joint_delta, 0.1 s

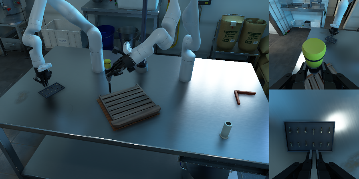R joints -62 40 -31 112 33 37 72, 366 -598 53, 0 0 -100, 88 -47 0, 7. L joints 25 27 7 96 -71 51 -74, 526 -77 308, 14 -80 -59, -99 -17 0, 31. Camera 1415 219 914, -78 -15 -61, -19 98 0

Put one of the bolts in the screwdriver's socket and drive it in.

R500500500500500500500501 L541527486451506476466469
